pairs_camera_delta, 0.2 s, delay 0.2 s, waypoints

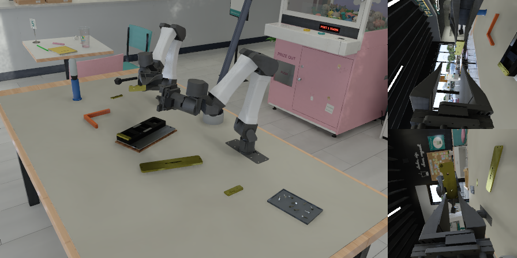R -205 -171 1417, 33 46 -83, -13 89 44, 24. L -129 -146 1338, -85 -32 42, -18 92 35, 42. Camera 723, 3 -89 -45

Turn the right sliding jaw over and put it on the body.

R: position x=+41 y=-9 z=-4 rotation rx=-4.4 ry=-8.0 rz=+0.1 grip=-10 | L: position x=-19 y=-10 z=+24 rotation rx=-0.7 ry=-0.3 rz=-0.3 grip=-1
